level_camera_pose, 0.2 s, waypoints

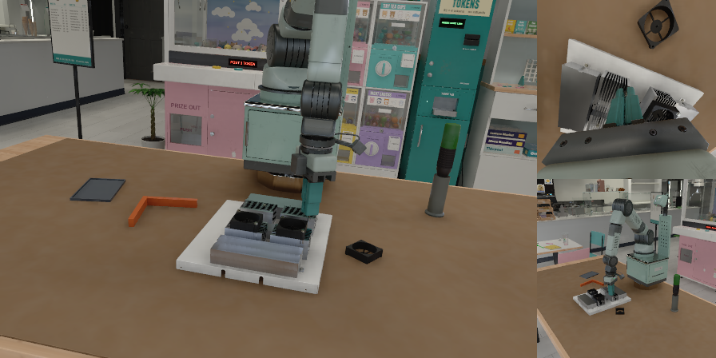R 110 347 828, 0 100 -1, 34 -1 -94, 6. Camera 428, 2 33 94, 100 -7 0
R528587457500600499534499406006

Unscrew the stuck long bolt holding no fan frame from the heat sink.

R527587457500600500535500406000
